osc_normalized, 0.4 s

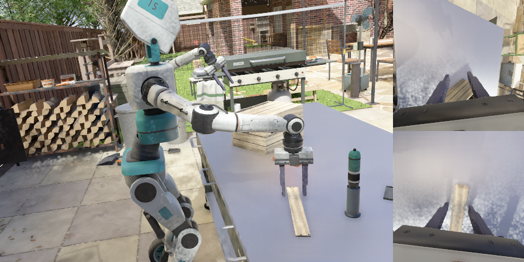R 492 -528 782, 0 0 -100, 95 -33 0, 62. L 491 373 1048, 49 8 -87, 85 15 50, 55. Base. Camera 36 -1553 1380, 12 95 -29, 98 -15 -11

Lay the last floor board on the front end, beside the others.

[0.001, 0.001, -0.050, 0.000, 0.000, 0.000, 0.04, 0.000, 0.000, 0.000, 0.000, 0.000, 0.000, 0.14, 0.000, 0.000, 0.000]
